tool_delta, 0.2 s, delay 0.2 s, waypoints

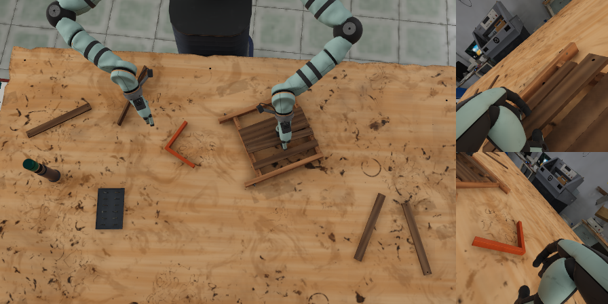R -272 1379 487, 9 100 0, 33 -3 -94, 21, tips 14 16 91, 14 63 92, 5 37 62. L 200 1424 410, -6 100 -6, -32 4 95, 12, tips 14 -22 90, 15 -57 91, 5 -37 53. Base. Camera 1466, 1 97 25, 100 -1 0

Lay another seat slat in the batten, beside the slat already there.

R500500500500500500501t500500500i500500500m500500500 L500500507501499497488t501489495i501509497m500500500 B500499500
